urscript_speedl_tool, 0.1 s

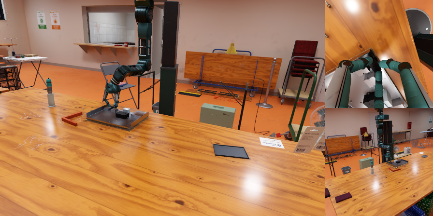R -309 457 1293, 0 100 0, 99 0 13, 24, tips 0 -26 153, 9 5 148, -22 12 152. Base. Camera 494, 2 34 94, 100 -5 0

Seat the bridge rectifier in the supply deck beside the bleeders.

speedl(in_tool([-0.011, 0.005, 0.012, 0.00, 0.00, 0.00]), a=5)
rq_move(239)
set_thumb([0.000, 0.000, 0.000])
set_index([0.000, 0.000, 0.000])
set_middle([0.000, 0.000, 0.000])
set_base([0.000, 0.000, 0.00])
